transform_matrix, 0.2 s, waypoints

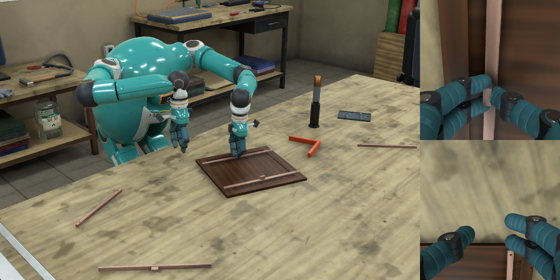R 539 -229 122, 0 0 -100, -95 32 0, 29, tips 0 -23 146, 12 22 146, -12 22 147. L 590 11 26, -8 5 -100, 92 -37 -10, 0, tips 0 5 143, 12 -7 146, -12 -6 145. Base. Camera 1701 -1178 813, -67 62 -41, 69 73 -1
right matrix: -0.316 -0.949 0.001 0.539 -0.949 0.316 -0.003 -0.229 0.003 -0.001 -1.000 0.122; gripper: 0.029; thumb: 0.000 -0.023 0.146; index: 0.012 0.022 0.146; middle: -0.012 0.022 0.147
left matrix: 0.375 0.923 -0.083 0.590 0.927 -0.372 0.049 0.011 0.014 -0.095 -0.995 0.026; gripper: 0.000; thumb: 0.000 0.005 0.143; index: 0.012 -0.007 0.146; middle: -0.012 -0.006 0.145
base: 0.000 0.000 0.000

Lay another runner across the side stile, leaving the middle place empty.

right matrix: -0.316 -0.949 0.000 0.540 -0.949 0.316 -0.002 -0.229 0.002 -0.001 -1.000 0.122; thumb: 0.000 -0.024 0.146; middle: -0.012 0.022 0.146
left matrix: 0.375 0.923 -0.083 0.591 0.927 -0.372 0.048 0.012 0.013 -0.095 -0.995 0.025; thumb: 0.000 -0.005 0.138; index: 0.012 0.004 0.140; middle: -0.012 0.003 0.141
